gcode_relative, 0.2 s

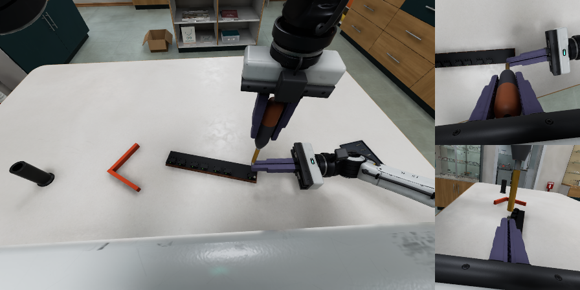R 356 -128 80, 8 99 -10, 100 -9 0, 2. L 359 -117 238, 0 0 -100, -18 -98 0, 32. Base. Camera 141 -4 520, 56 -3 -83, -5 -100 0

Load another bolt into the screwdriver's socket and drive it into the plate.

T1 G91 G1 X0.6 Y1.2 Z0.8 A0.0 B0.0 C0.0 S0.0
T2 G91 G1 X0.0 Y0.0 Z0.0 A0.0 B0.0 C0.0 S22.1
